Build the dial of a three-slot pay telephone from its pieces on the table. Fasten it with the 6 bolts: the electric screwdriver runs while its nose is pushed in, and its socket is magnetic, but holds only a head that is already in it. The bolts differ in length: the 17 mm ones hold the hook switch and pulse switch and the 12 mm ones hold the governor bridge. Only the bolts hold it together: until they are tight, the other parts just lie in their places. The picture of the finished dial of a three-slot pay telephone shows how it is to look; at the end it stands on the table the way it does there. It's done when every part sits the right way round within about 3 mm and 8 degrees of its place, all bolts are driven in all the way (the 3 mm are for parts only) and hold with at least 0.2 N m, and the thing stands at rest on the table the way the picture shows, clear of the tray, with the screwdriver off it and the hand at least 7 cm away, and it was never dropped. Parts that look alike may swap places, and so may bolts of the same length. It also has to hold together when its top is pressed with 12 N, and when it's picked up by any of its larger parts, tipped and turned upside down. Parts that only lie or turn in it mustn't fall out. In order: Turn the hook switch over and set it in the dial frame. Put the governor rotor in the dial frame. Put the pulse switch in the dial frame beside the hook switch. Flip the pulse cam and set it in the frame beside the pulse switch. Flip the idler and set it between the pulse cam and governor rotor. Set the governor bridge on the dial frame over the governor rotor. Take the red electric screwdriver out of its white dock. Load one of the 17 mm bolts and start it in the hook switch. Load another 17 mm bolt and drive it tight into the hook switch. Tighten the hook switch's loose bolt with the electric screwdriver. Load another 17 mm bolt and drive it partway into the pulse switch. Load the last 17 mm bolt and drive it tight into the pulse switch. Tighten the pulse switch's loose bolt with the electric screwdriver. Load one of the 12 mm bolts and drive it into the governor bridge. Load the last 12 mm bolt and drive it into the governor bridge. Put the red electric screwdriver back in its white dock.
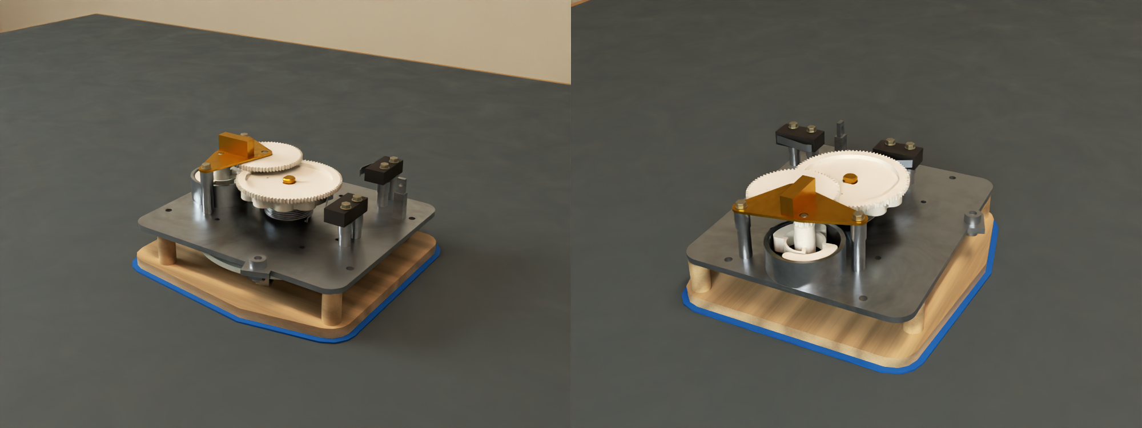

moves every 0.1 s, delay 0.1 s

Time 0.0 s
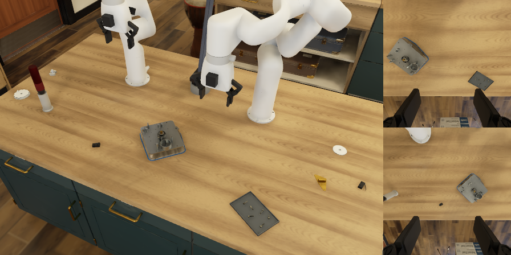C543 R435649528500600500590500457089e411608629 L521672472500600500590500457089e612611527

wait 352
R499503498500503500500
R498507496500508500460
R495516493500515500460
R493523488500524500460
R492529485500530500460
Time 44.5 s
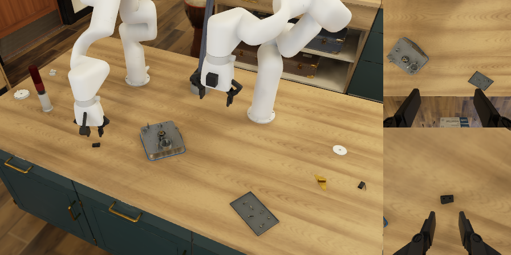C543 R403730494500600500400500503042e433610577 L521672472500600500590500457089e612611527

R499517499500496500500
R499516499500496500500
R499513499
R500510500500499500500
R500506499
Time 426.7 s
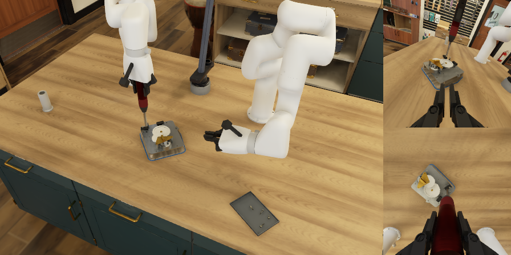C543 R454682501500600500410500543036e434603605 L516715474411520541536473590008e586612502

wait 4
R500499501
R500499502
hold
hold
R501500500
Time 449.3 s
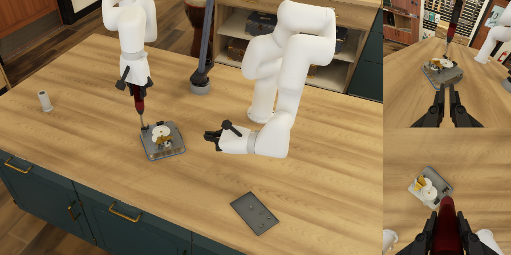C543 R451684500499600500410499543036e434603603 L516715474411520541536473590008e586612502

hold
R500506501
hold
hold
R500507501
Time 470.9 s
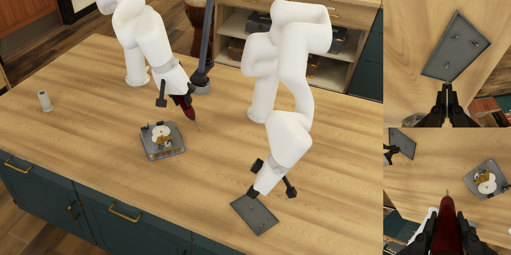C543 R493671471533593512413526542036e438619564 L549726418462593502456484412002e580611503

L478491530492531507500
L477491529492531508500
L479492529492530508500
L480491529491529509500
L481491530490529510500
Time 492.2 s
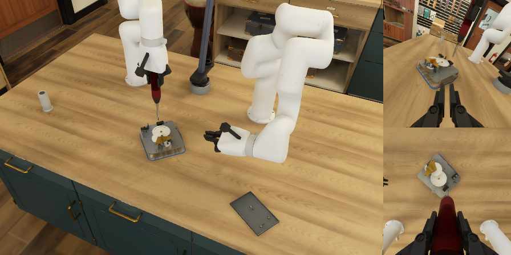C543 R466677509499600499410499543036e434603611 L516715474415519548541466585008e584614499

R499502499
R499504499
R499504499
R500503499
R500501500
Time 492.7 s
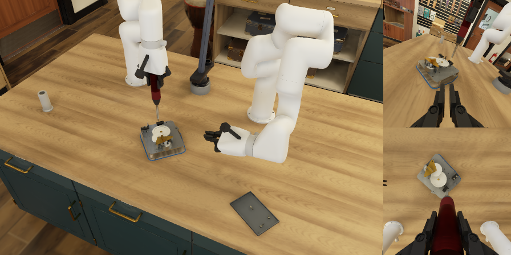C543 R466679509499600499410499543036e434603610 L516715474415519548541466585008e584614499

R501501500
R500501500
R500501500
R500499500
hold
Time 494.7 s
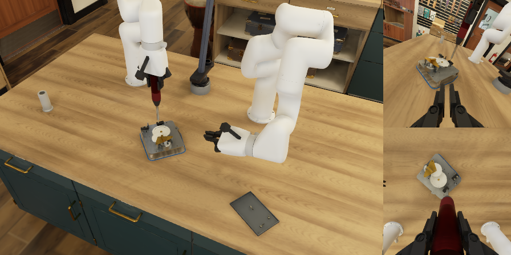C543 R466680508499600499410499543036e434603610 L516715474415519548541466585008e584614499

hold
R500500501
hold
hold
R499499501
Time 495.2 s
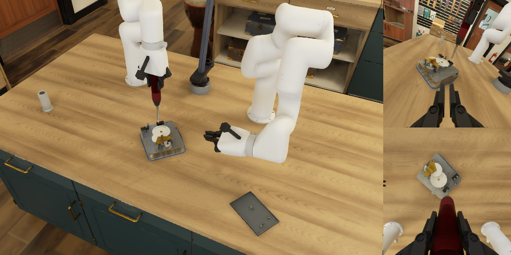C543 R466680509499600499410499543036e434603610 L516715474415519548541466585008e584614499

R499499500
R499499499
R499499499
R500499498
hold
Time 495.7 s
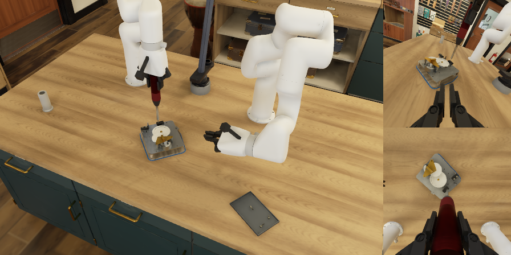C543 R466681508499600499410499543036e434603610 L516715474415519548541466585008e584614499

R501499499
R502499500
R501499501
hold
R499499501
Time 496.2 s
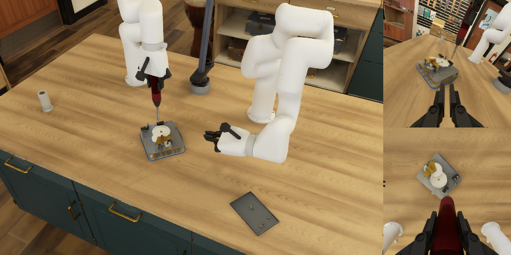C543 R466681508499600499410499543036e435603609 L516715474415519548541466585008e584614500

hold
R500499500
hold
hold
hold
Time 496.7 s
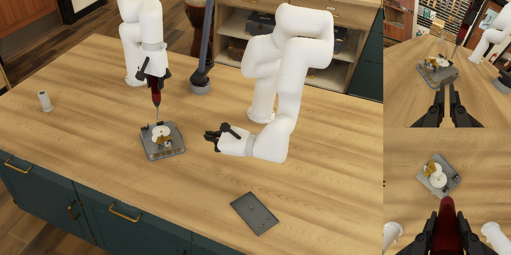C543 R466681508499600499410499543036e434603610 L516715474415519548541466585008e584614499

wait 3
R500500500
R500501499
R500501499
R500501499
R500501499
R500502500
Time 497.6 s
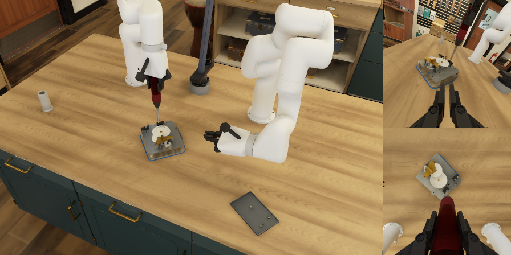C543 R466682508499600499410499543036e435603609 L516715474415519548541466585008e584614499

R500501500
R500501500
R500499500
hold
hold
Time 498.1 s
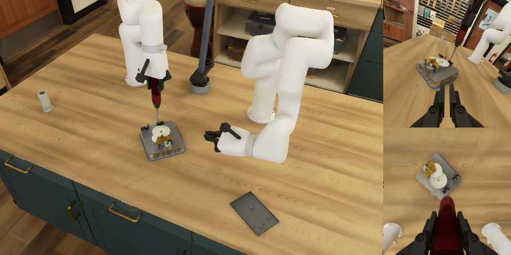C543 R466683508499600499410499543036e435603609 L516715474415519548541466585008e584614499

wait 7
R500499499
R500499498
hold
R501499499
hold
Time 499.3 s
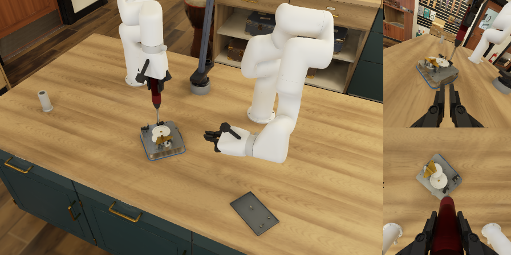C543 R466683508499600499410499543036e435603608 L516715474415519548541466585008e584614500

R501500500
R501500501
hold
R500500501
R499500501
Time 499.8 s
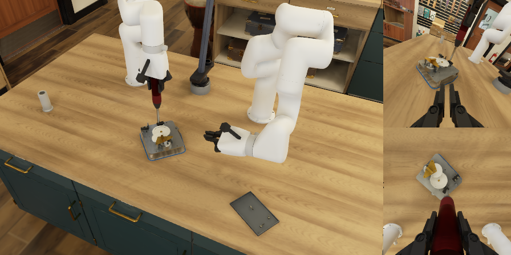C543 R467683508498600499410499543036e435603608 L516715474415519548541466585008e584614499

hold
R498500500
R498500500500500500500
R499499499
hold
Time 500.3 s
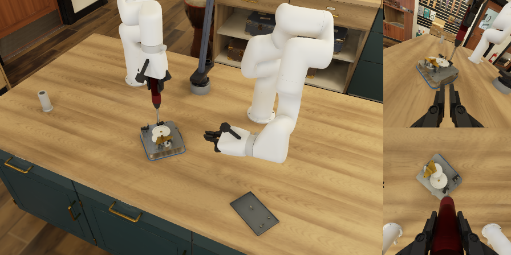C543 R466683508499600499409500543036e435603609 L516715474415519548541466585008e584614499

R500499498
hold
R501499499
R502499500
hold
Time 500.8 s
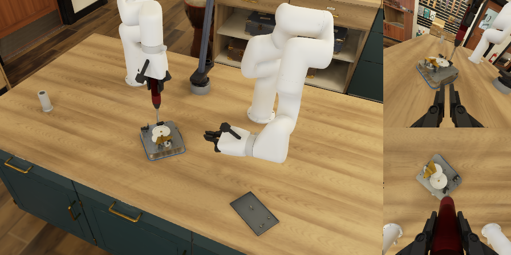C543 R466683507499600499410499543036e435603608 L516715474415519548541466585008e584614500

R501499501
R501499502
R500499502
R499500501
hold
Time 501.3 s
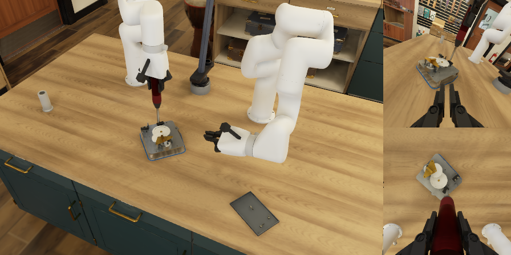C543 R467683508498600498410499543036e435603609 L516715474415519548541466585008e584614499

R499500499
hold
hold
hold
hold
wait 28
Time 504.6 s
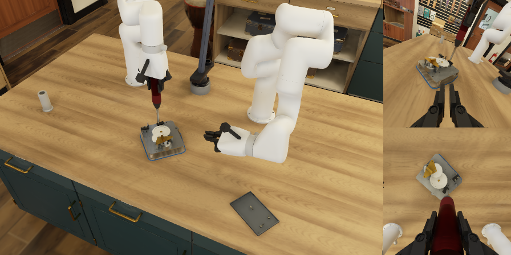C543 R466683508499600499410499543036e435603609 L516715474415519548541466585008e584614499

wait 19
R500502500
R500503500
R500504500
R500504500
R500504500
R500505500
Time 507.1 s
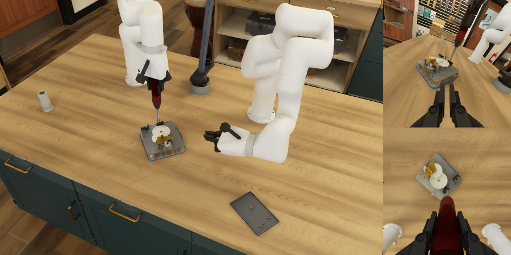C543 R466683508499600499410499543036e435603608 L516715474415519548541466585008e584614499

hold
hold
R500505500
hold
hold
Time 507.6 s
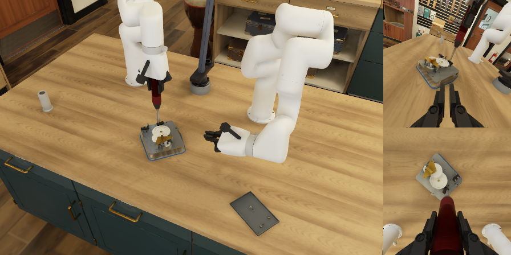C543 R467684508498600499410499543036e435603608 L516715474415519548541466585008e584614499

hold
R500505501
hold
hold
hold
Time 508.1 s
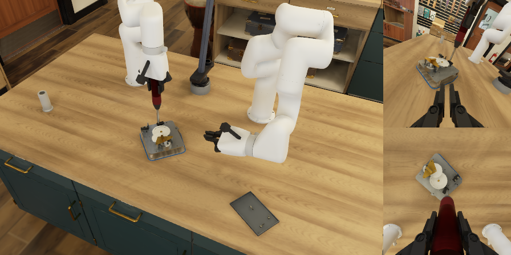C543 R467684508498600499410499543036e435603608 L516715474415519548541466585008e584614499

hold
hold
Re505500501
hold
R500504500
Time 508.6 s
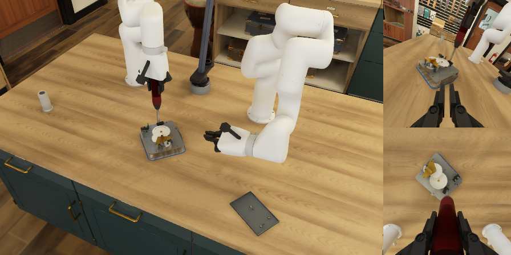C543 R467684508498600499410499543036e436603608 L516715474415519548541466585008e584614499

hold
R499501500
R499497501
R500493501
R500491501
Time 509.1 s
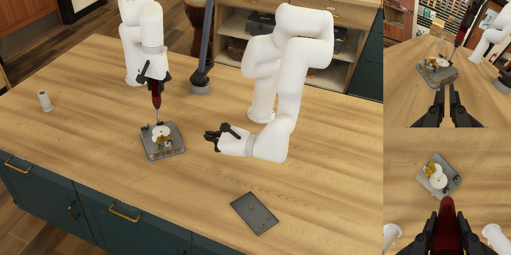C543 R466684508499600499410499543036e436603609 L516715474415519548541466585008e584614499

R500489500
hold
hold
hold
hold
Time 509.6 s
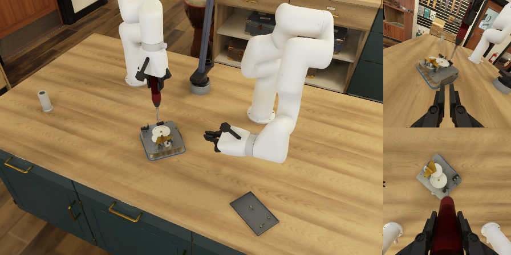C543 R466681508499600499410499543036e436603610 L516715474415519548541466585008e584614499

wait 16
R500498500 L502500499
R500496500 L507498495
R500493500 L513497489
R500489500 L518498479
R500486499 L519500469
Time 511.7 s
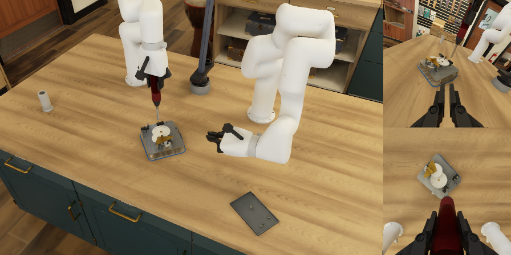C543 R466680508499600499410499543036e436603610 L519714472415519548541466585008e585614499

R502481496500500499500 L515502460500500499500
R505480491501500497500 L511505454501500495500
R512484479502500495500 L513507451502501489500
R519491469503499492500 L514507451503500483500
R525497464504499490500 L514507455503499477500
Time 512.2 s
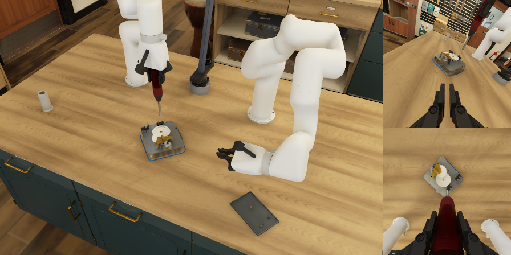C543 R469671503503600500410503543036e436603605 L528716449417526549538461584008e588621490

R528499460503499489500 L515507459503499473500
R530499459503499489500 L517506464502497471500
R530497460503499489500 L518506468501495469500
R530496461503500489500 L517504469500494468500
R526498466502500490500 L517504471499493468500
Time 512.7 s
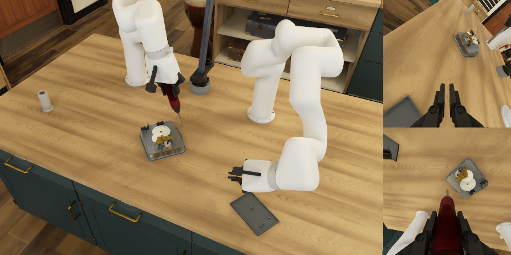C543 R484671482522597507411517541036e436610579 L537720428436561548509445583008e582623487

R519497475501500493500 L519504472498491469500
R512496484500500496500 L519503471496490469500
R506497493500500498500 L519504473495490470500
R501498498500500499500 L520505475493489470500
L523504475491488471500
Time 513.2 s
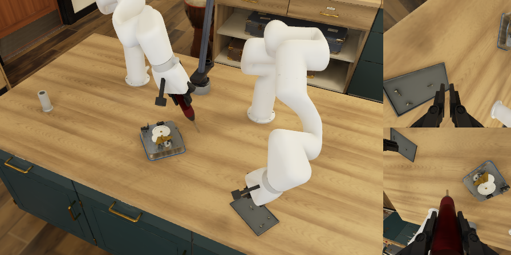C543 R493670470532594510413525542036e438619564 L547722412474589536464456582008e573624487

L522504476490488473500
L520507478490489475500
L515511483491492480500
L510515489494495487500
L507517495497497493500
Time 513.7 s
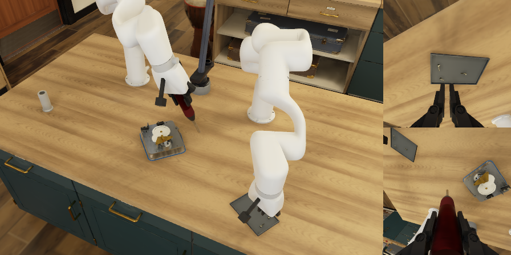C543 R493670470533594510413526542036e437618564 L558725399512597519434494575008e564626486

L502516499
L500510500
L500504500
hold
hold
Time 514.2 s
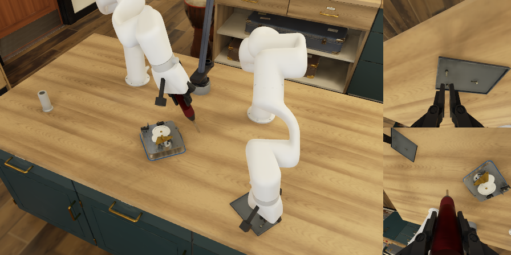C543 R493670470533594510413526542036e437618564 L559731398518597517432500573008e562629485

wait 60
L500501500
L500503500500501500500
L500505500
L500506500500502500500
L500506500
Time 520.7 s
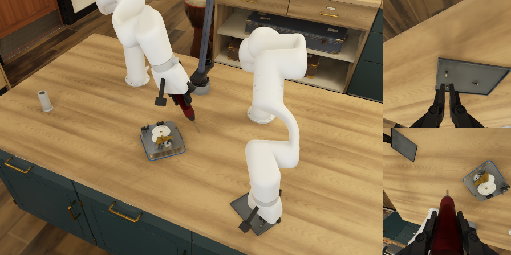C543 R493670470533594510413526542036e437618564 L559733398518597516433500574008e562629484

L500507501500501500500
L500506501500501500500
L500506500
L500505499
L500505500
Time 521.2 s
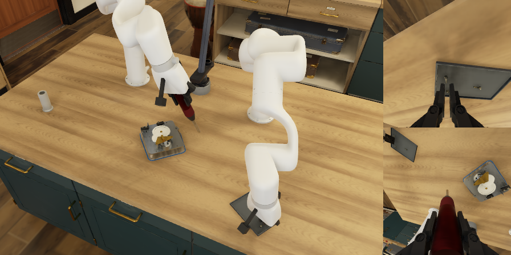C543 R493670470533594510413526542036e437618564 L559736398518597516435500576008e562630484

L500504500
L500504500
L500504500
L500502499
L500502499
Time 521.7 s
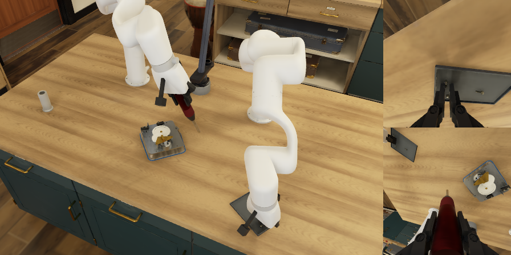C543 R493670470533594510413526542036e437618564 L559738398518597516435500576008e562631483

L500503500
hold
L500500500
hold
hold
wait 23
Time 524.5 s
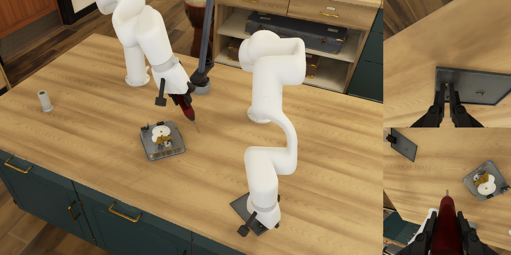C543 R493670470533594510413526542036e437618564 L559739397518597516435500576008e562632482

hold
L500500501500500500492
hold
hold
hold
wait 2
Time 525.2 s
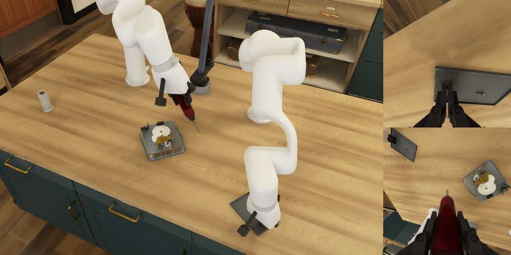C543 R493670470533594510413526542036e437618564 L559739398518597516435500576002e562631483

hold
L500497500
L500492500
L500485499
L499481500500501501500
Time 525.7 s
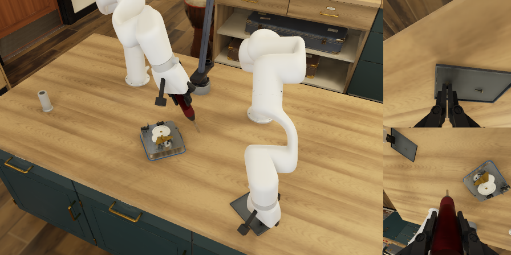C543 R493670470533594510413526542036e437618564 L559737398518597516435500576002e562631483

L494479506502504505500
L489482514505507510500
L482486522507512516500
L476489528508515522500
L473491533508517526500
